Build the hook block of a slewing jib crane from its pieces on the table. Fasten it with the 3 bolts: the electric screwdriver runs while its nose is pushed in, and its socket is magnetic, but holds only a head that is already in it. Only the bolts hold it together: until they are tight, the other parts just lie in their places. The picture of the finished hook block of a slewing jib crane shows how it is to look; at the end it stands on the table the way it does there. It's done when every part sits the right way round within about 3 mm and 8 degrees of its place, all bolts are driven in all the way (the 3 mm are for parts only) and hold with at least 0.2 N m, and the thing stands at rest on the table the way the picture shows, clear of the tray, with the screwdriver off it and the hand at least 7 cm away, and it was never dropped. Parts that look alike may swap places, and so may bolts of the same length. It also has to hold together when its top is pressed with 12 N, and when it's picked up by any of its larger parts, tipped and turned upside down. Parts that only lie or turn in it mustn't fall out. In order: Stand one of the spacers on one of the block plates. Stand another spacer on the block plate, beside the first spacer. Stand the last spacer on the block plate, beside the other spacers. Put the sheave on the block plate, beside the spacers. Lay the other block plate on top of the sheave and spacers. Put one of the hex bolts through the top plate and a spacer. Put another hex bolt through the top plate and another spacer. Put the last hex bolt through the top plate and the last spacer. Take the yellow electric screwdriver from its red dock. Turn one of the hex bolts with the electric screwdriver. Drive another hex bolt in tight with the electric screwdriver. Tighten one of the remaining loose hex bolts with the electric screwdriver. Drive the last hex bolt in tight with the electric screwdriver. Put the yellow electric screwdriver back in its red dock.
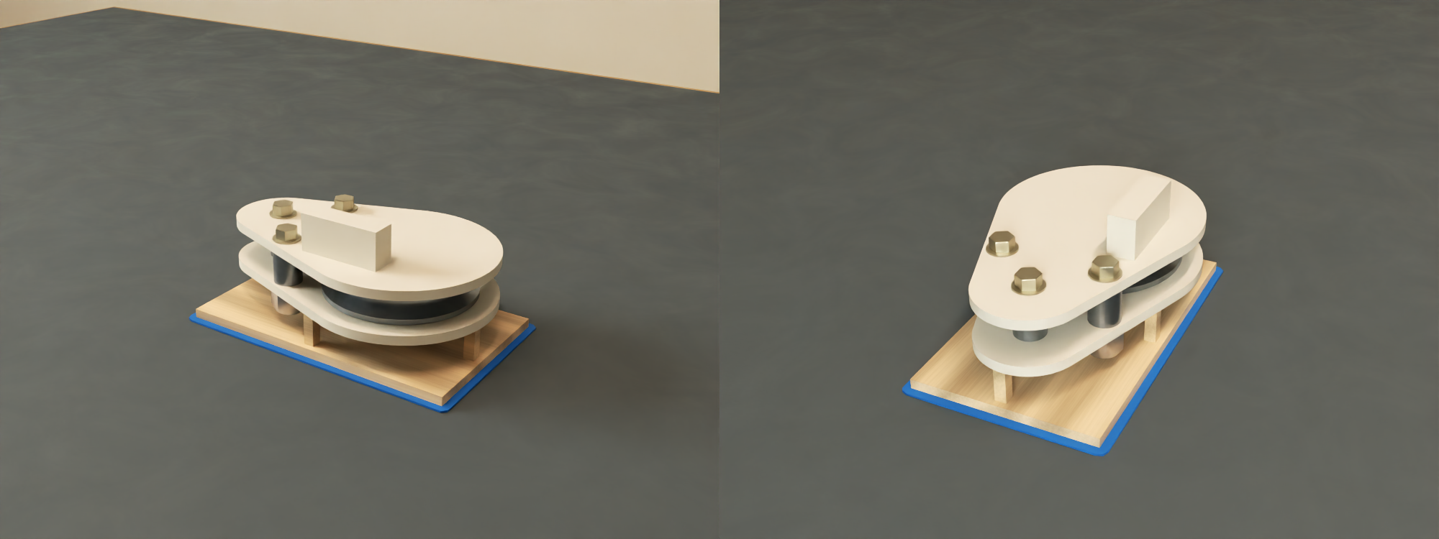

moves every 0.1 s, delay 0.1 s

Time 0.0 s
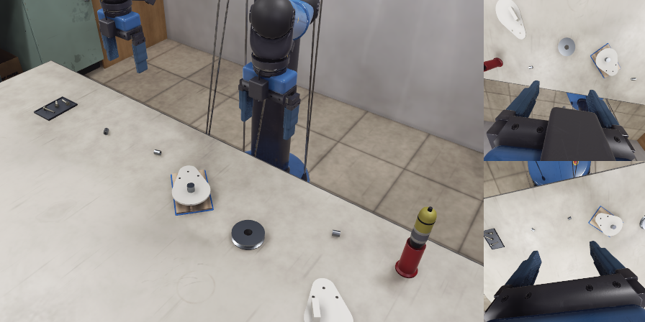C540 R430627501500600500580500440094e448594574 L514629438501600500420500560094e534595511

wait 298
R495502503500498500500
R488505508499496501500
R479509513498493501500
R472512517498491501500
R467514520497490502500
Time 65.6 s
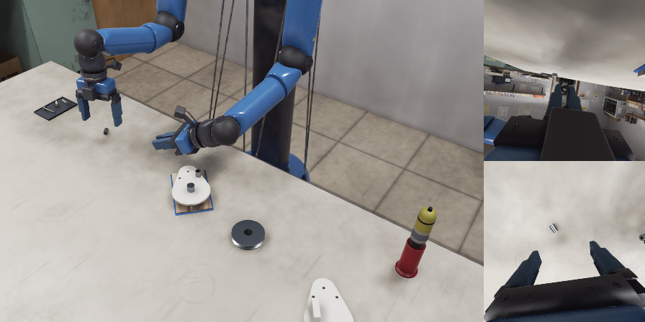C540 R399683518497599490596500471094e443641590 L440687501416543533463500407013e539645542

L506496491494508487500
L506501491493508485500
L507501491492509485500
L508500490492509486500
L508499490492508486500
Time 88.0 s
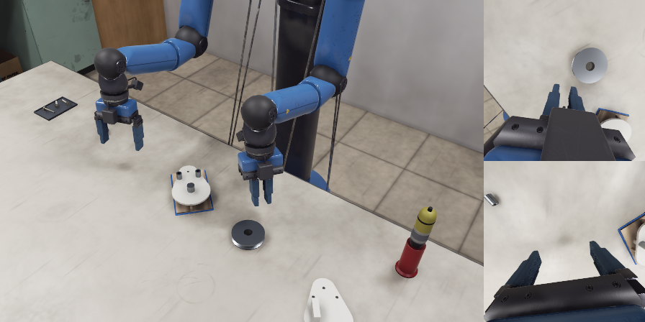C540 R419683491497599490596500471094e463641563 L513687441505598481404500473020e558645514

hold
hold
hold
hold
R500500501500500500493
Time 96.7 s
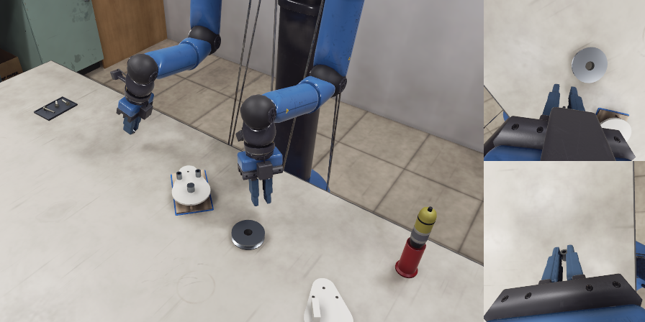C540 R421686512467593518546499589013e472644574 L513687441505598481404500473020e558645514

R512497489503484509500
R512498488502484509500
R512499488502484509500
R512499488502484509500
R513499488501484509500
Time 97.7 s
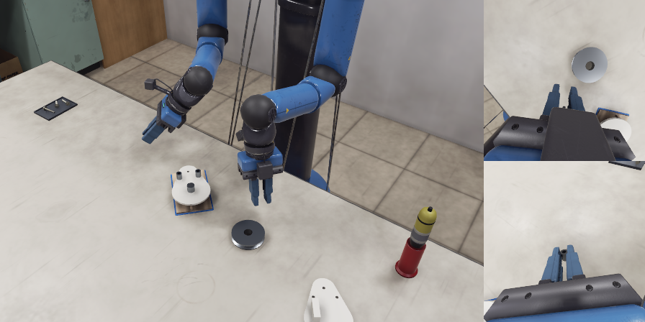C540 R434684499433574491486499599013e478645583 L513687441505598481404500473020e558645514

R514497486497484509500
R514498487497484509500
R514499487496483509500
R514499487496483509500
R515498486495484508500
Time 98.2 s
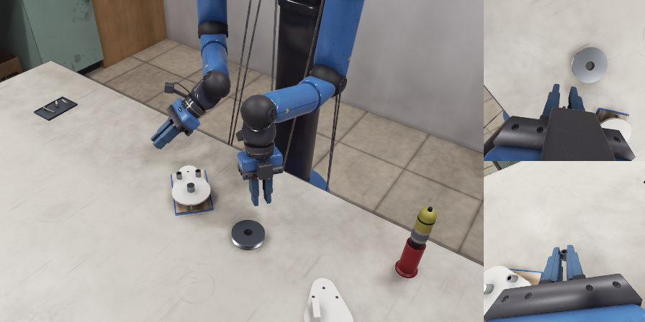C540 R442683492428560466456499590013e478645591 L513687441505598481404500473020e558645514

R516497486495484508500
R516497486494483508500
R516498487494483507500
R517497487493484507500
R517497487493484507500
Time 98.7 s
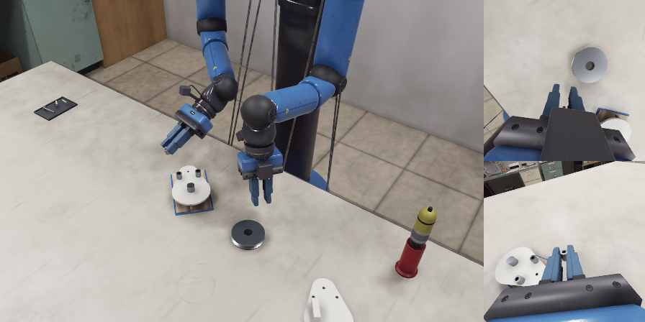C540 R451682484435545439431500573013e476645598 L513687441505598481404500473020e558645514

R517497487493483506500
R517497487492483505500
R517497487492484505500
R516497488492485504500
R514499490493487503500
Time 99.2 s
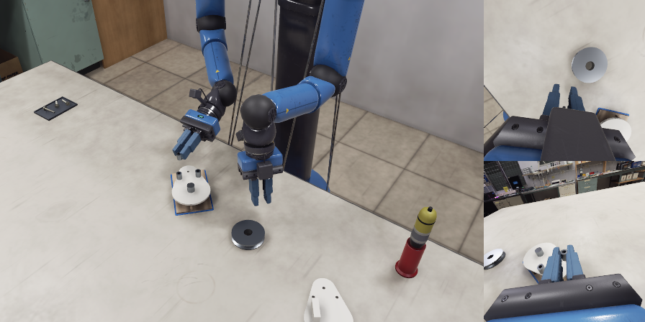C540 R460680476453528416413500549013e475644602 L513687441505598481404500473020e558645514

R510507494496491502500
R506511496498495501500
R502507498
hold
hold
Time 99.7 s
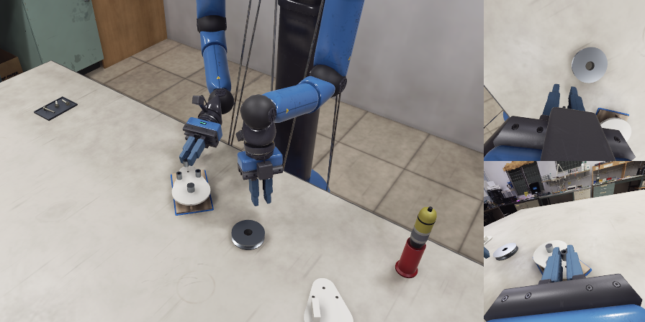C540 R464683474463522410407500538013e476644602 L513687441505598481404500473020e558645514

hold
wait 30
R501504500499500501500
R503510501
R503512501499500500500
R501510500
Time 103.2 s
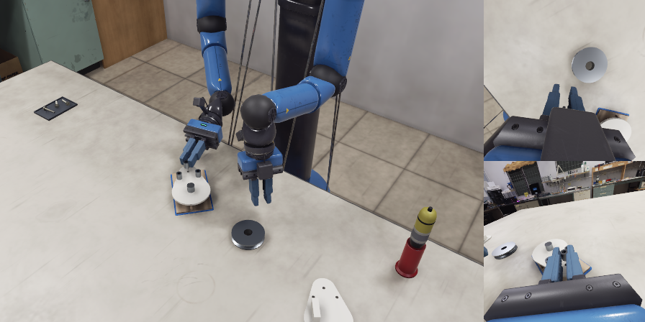C540 R464685474463521410408499538013e476644601 L513687441505598481404500473020e558645514

R500507500
R499505500
hold
hold
hold
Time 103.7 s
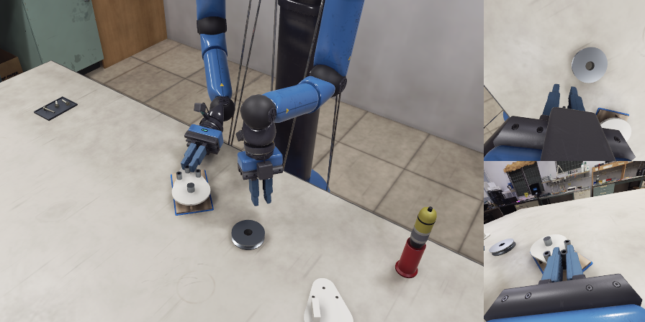C540 R464689474463520409408500538013e476645600 L513687441505598481404500473020e558645514

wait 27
R500500501500500500514
R500500501500500500507
hold
hold
hold
hold
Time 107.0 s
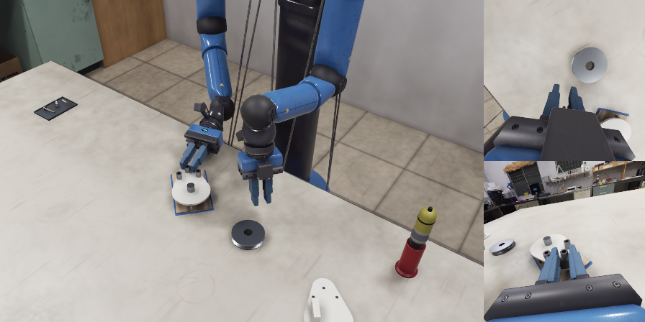C540 R464689474463520409408500538020e476644600 L513687441505598481404500473020e558645514

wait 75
R500499500 L500500500500500500518
R500490500 L497502494502501501500
R499479501 L493504487505503501538
R490475507502503499500 L491504482506505501500
R478477514505507498500 L490504480507505501540
R467488522508511496500 L490504479507505501540
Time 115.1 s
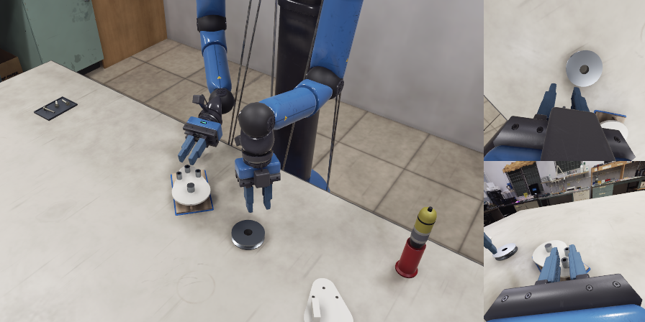C540 R463682475461522410408500540020e476644604 L510689436504599487403500477039e554644508

R459499527510514495500 L491503479507505502540
R456505530510515494500 L492503481506504502500
R456506531510515494500 L493503483505503501500
R456506532509516493500 L496502490503502500500
R456506533509516492500
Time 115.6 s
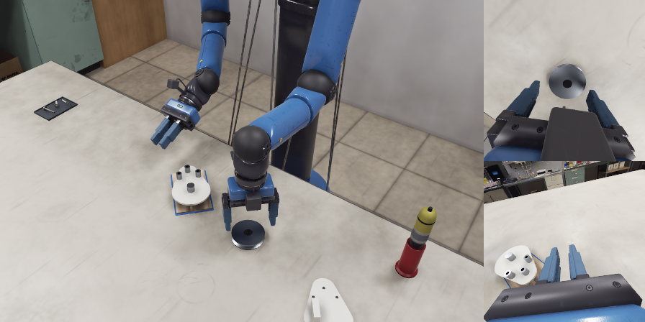C540 R441680490445541427420500560020e480642611 L505691425501600499401500485093e547639494

R457506532509516492500 L500500500
R458505531508516492500
R458505531508516491500
R457504532508516490500
R459503530507515491500
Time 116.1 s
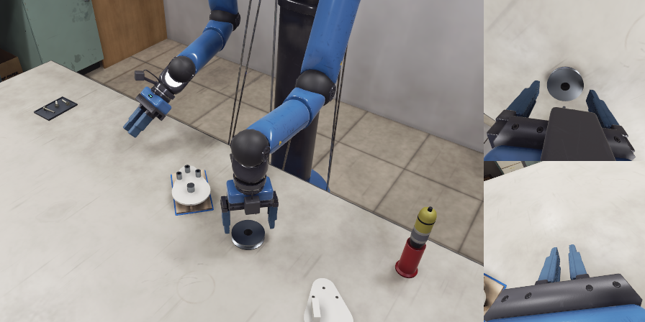C540 R418684507436561453441500581020e487642609 L505691424501600500401501486093e546639493

R462502528505514491500
R468502524504512492500
R476502519504510494500
R486502511503506497500
R495500504501503499500
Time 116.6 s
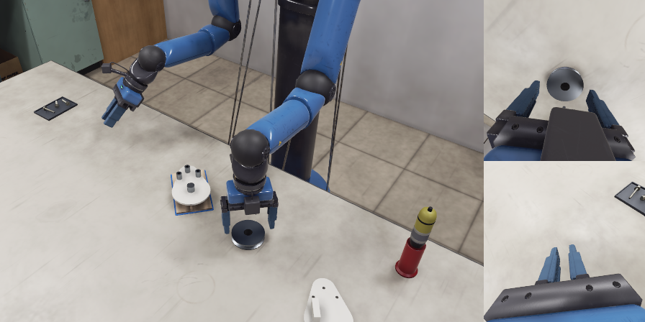C540 R400685521439574473461500592020e488644598 L505691424501600500401501486093e546639493

hold
hold
R500500501
hold
hold
hold
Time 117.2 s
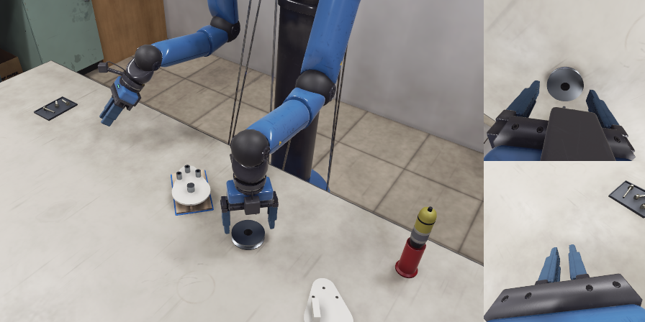C540 R399685522439575476463500593020e487644597 L505691424501600500401501486093e546639493

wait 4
L500500500
L499505500
L498511499
L498514499
L499513500
L500511500
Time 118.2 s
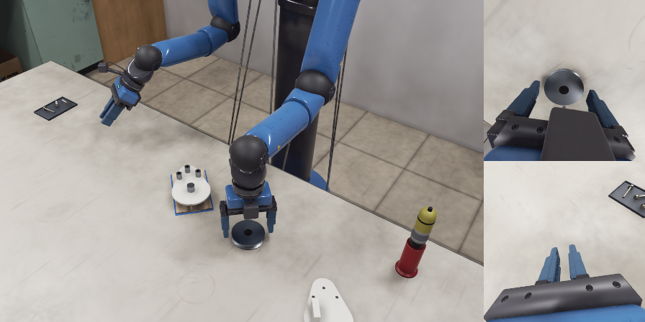C540 R399685522439575476463500593020e487644597 L504695424501600500401501486093e546639492

L500508500
hold
hold
L500500500500500500460
L500500500500500500460
L500500500500500500460
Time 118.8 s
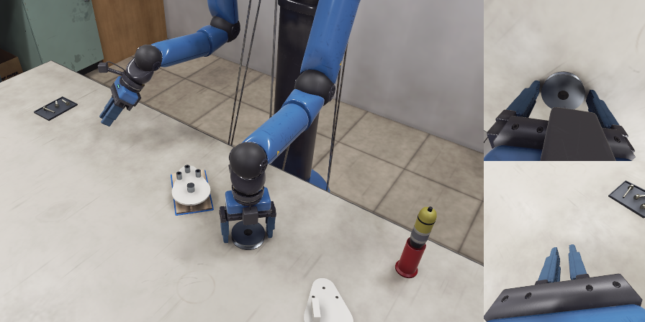C540 R399685522439575476463500593020e487644597 L504699424501600500401501486093e546639492

hold
L500500500500500500460
L499499500500500500490
L499499500500500501490
L499499500500500501490
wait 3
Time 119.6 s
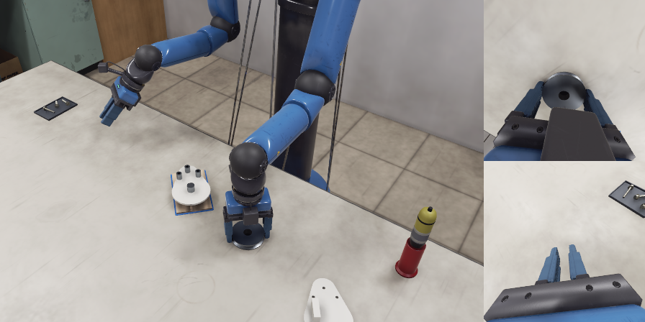C540 R399685522439575476463500593020e487644597 L505699424501600500401501486078e546639492

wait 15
L500497500
L499488500
L498478502
L492469508
L485468516
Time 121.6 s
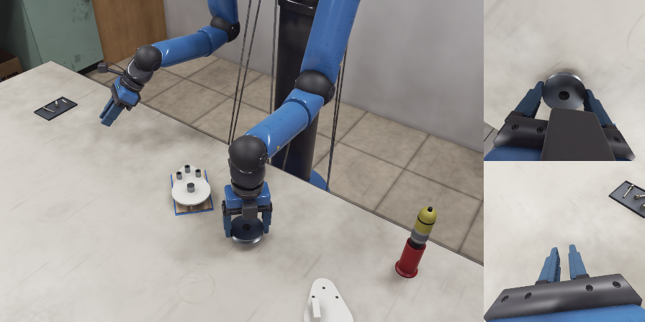C540 R399685522439575476463500593020e487644597 L503693425500600500401500486078e546639492

L474478524
L466489531
L462493534
L462493535
L463492534
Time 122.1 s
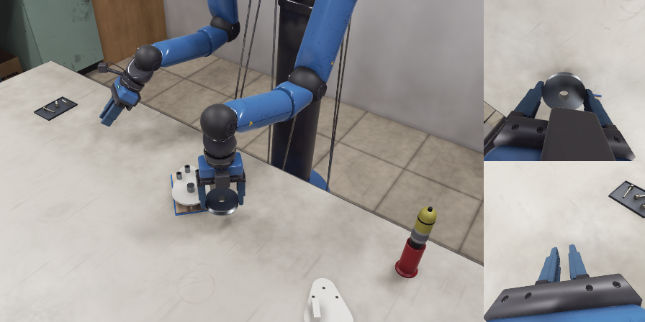C540 R399685522439575476463500593020e487644597 L487685440501600500401501486078e542639497

L465492533
L468494530500500500500
L473498525
L482504516
L490509509
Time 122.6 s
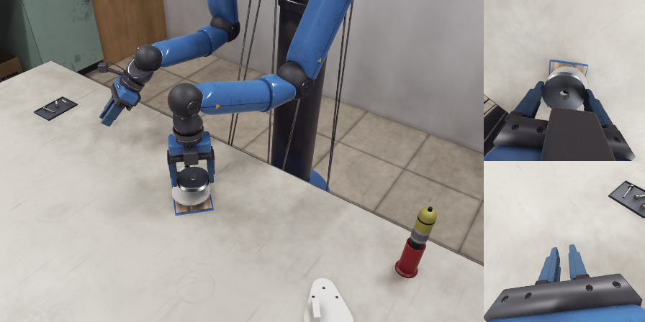C540 R399685522439575476463500593020e487644597 L470683455501600500401501486078e534638501

L496506504
hold
L501498500
hold
hold
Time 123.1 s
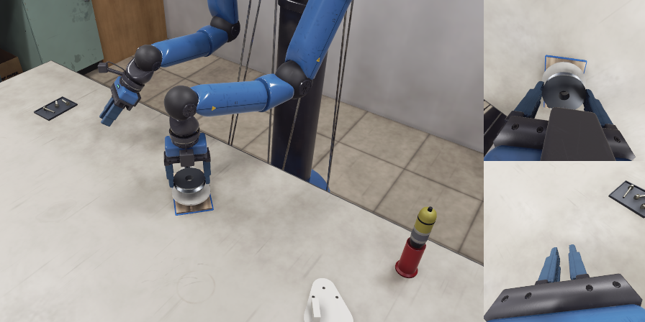C540 R399685522439575476463500593020e487644597 L468686457501600500401501486078e534638501

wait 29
L500499500
L501501499
L501502499
L501502500
hold
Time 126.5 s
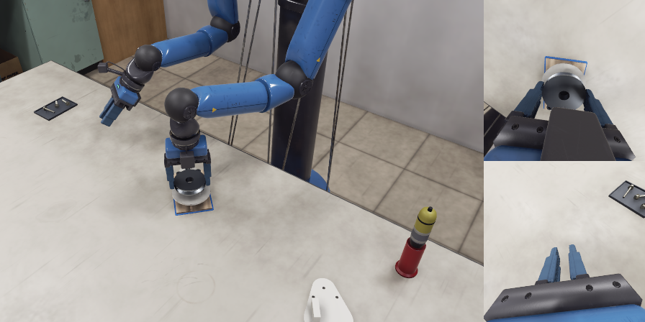C540 R399685522439575476463500593020e487644597 L468687456501600500401501486078e534638501

L501499501
hold
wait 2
L500499500
hold
L500499501
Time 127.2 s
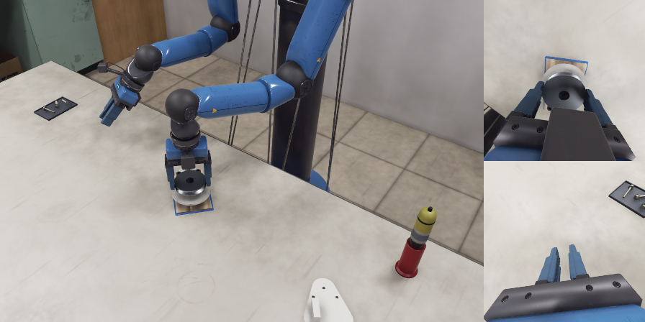C540 R399685522439575476463500593020e487644597 L469688456501600500401501486078e534638501

hold
L501499501
hold
L500499500
L500500500
L500501500
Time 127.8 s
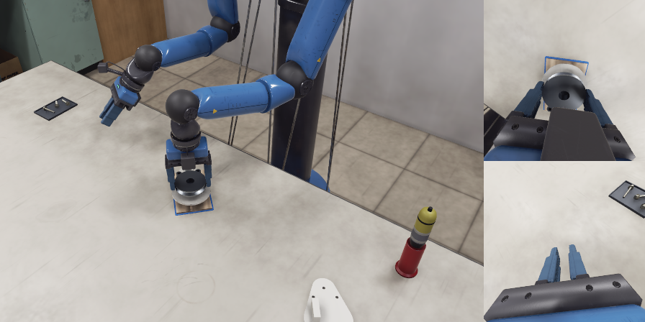C540 R399685522439575476463500593020e487644597 L469688457501600500401501486078e534638501

L500502500
L501502501
L501502501
L500502501
L500502501
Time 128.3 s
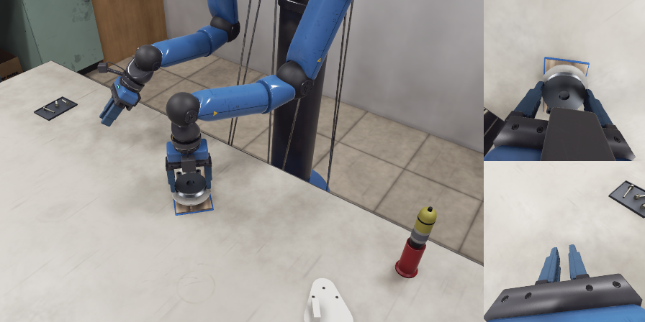C540 R399685522439575476463500593020e487644597 L469690456500600500401500486078e534638502

L500502501
L500502500
hold
hold
hold
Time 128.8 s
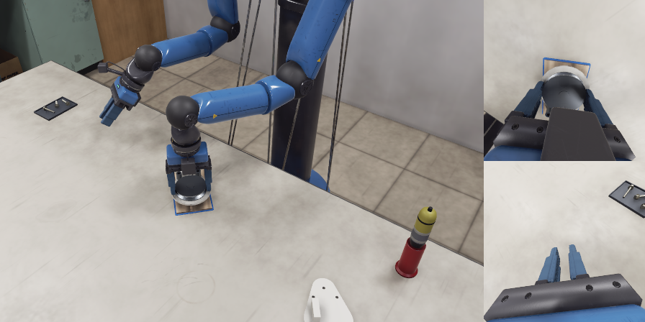C540 R399685522439575476463500593020e487644597 L469692456501600500401501486078e534638502

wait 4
L500500501500500500516
hold
hold
hold
L501500500
hold
hold
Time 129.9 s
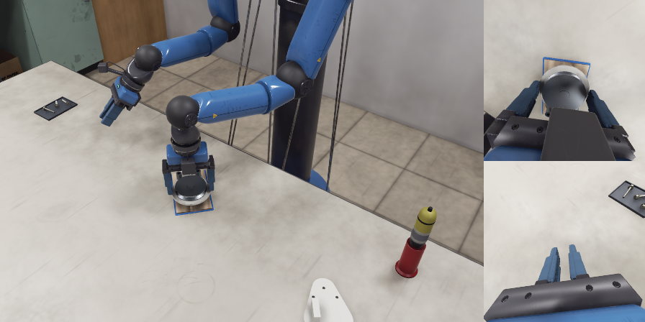C540 R399685522439575476463500593020e487644597 L469692457501600500401501486094e534638502

hold
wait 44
L500498500
L500489499
L501478497500500500495
L509474489499501500500
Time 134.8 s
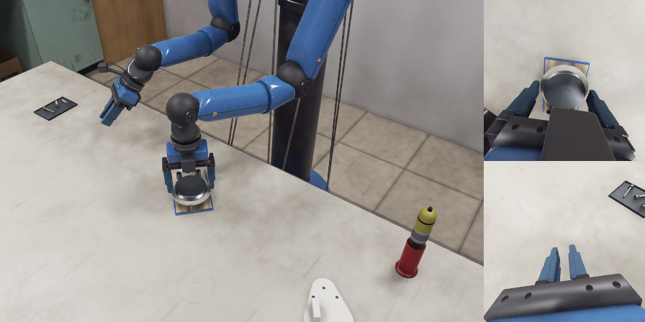C540 R399685522439575476463500593020e487644597 L469689456501600500401501486094e534638501

L520476479498502500488
L529488469497502499500
L534500462496502499493
L536506459496502499500
L536506458496502499493
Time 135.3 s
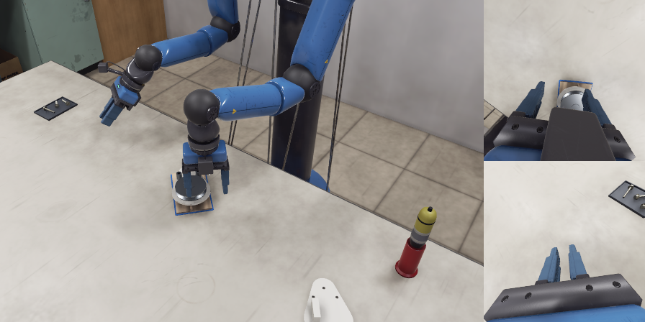C540 R399685522439575476463500593020e487644597 L482682441501600495401500489075e538638498

L536505458496502499500
L537504458496502500492
L537504458496502500500
L536505457496502499493
L535505457495502499500
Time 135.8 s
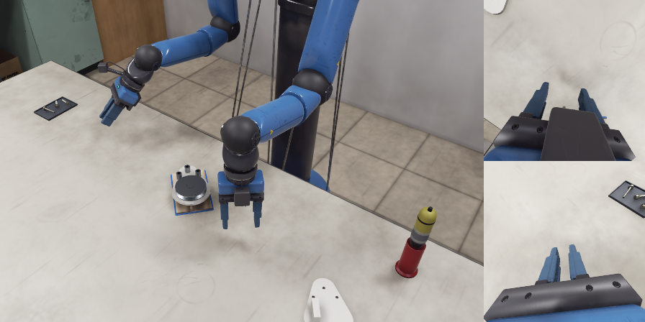C540 R399685522439575476463500593020e487644597 L502685418501599489400500493054e544638492

L535505458495502500493
L534504458495502500500
L534502457496502500493
L534501457496502499500
L533500458495502499494
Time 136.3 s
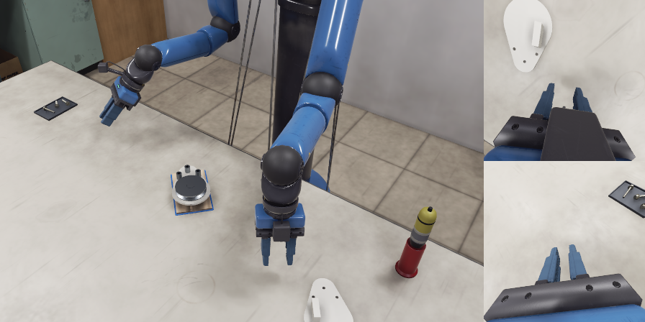C540 R399685522439575476463500593020e487644597 L522687395501598481400500497039e548635482

L531501462496502500500
L529502467496502500497
L522502474
L515502481498501500500
L508501490498501500500
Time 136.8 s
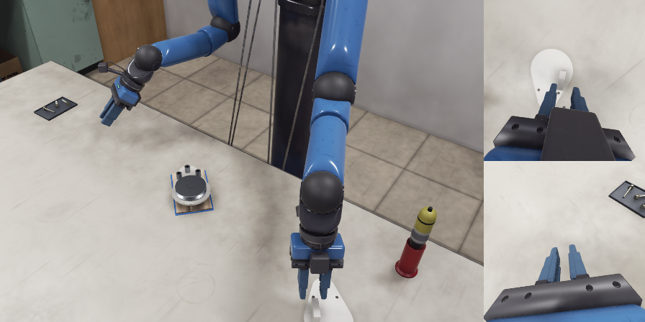C540 R399685522439575476463500593020e487644597 L537688377500597476400501500030e553629470

hold
hold
hold
hold
hold
hold
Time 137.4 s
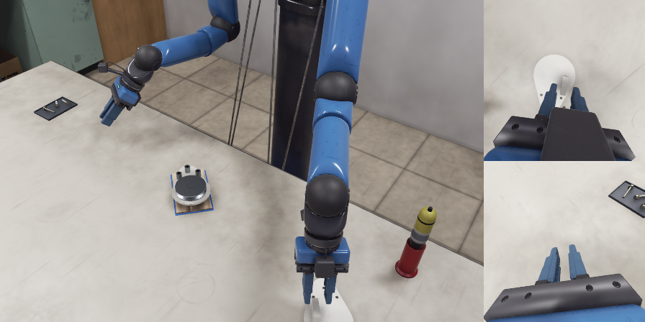C540 R399685522439575476463500593020e487644597 L538689375500597474400501501030e553628469

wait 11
L500502499
L500508498
L500514497
L500515496
L500513497
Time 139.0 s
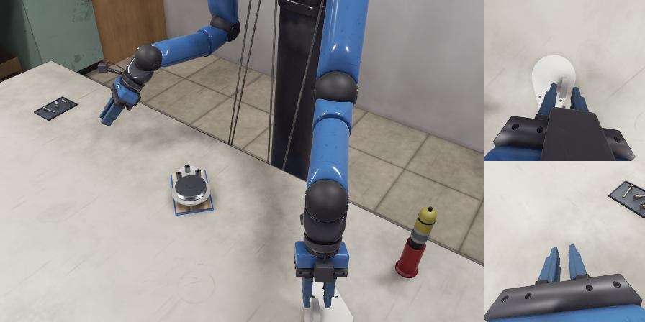C540 R399685522439575476463500593020e487644597 L538692374500597474400501501030e553627468

L500511499
L500508500
hold
hold
L500499500500500500470
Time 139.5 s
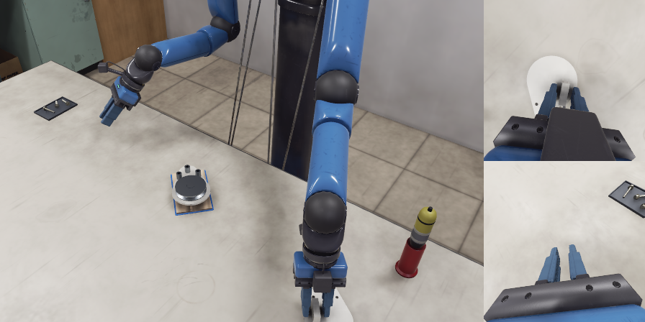C540 R399685522439575476463500593020e487644597 L538697373500597474400501501030e553625466

hold
hold
hold
hold
hold
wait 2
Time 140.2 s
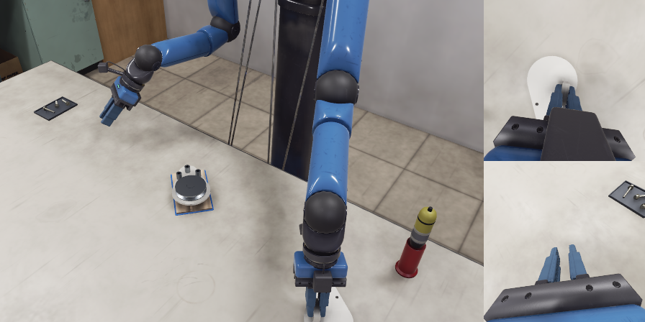C540 R399685522439575476463500593020e487644597 L538697373500597474400501501012e553625466

hold
hold
hold
hold
hold
hold
hold
hold
hold
hold
hold
hold
hold
hold
L500500500
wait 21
L500499500
L500490500
L499478501
L492469509
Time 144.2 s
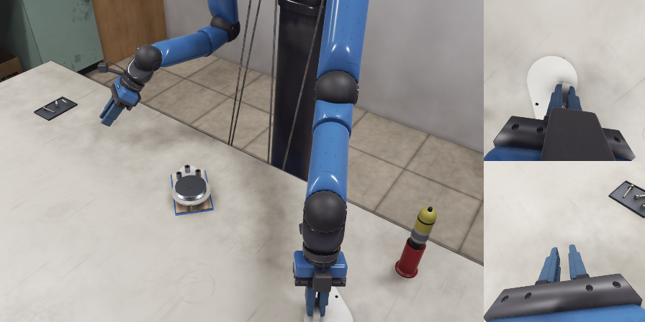C540 R399685522439575476463500593020e487644597 L538696373500597475400500501012e553626466

L483469520500499500500
L473479530500498500500
L465490536500497500500
L463496539500497499500
L465497539500497499500
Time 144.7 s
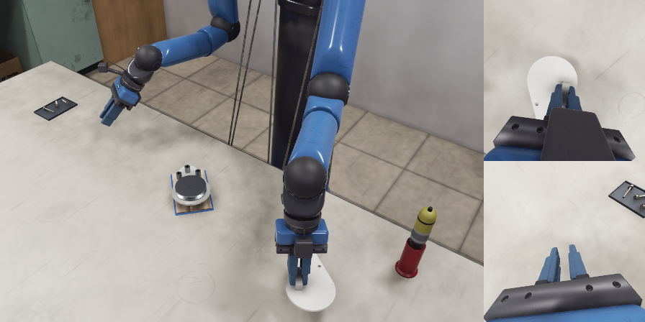C540 R399685522439575476463500593020e487644597 L527685385501597474400500498012e550632477

L465496540500497500500
L465495540500497500500
L464494540500497500500
L464494540500497500500
L464496541500498500500
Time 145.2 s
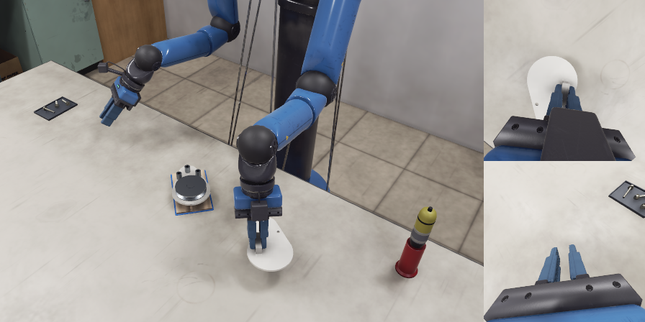C540 R399685522439575476463500593020e487644597 L508683407503597474400501492012e546638490

L464498541500498500500
L464498542500497500500
L463496541500497500500
L462495541500497500500
L461495541
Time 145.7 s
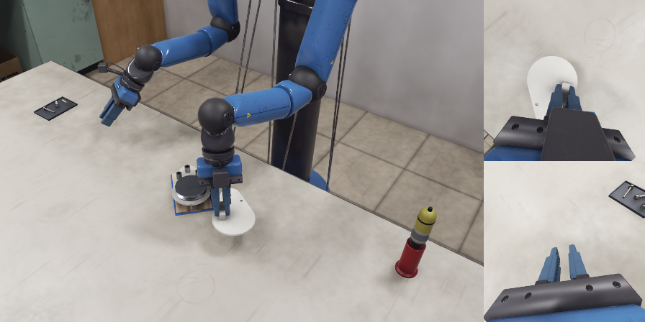C540 R399685522439575476463500593020e487644597 L488682429504596474401501487012e541640499

L462496541500498500500
L464496541501497500500
L467496538501497500500
L470497533500498500500
L479503524500499500500
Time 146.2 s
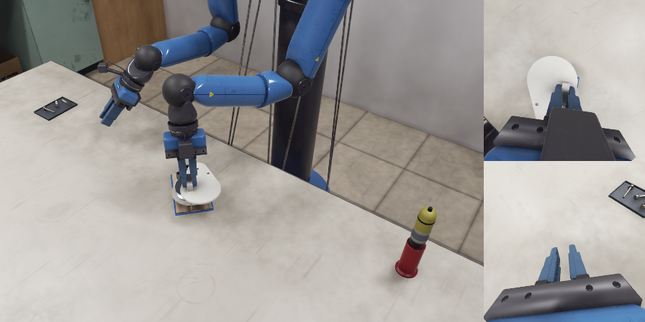C540 R399685522439575476463500593020e487644597 L468681451505597475402501482012e533638504

L489509514
L497507506
L499501502
hold
hold
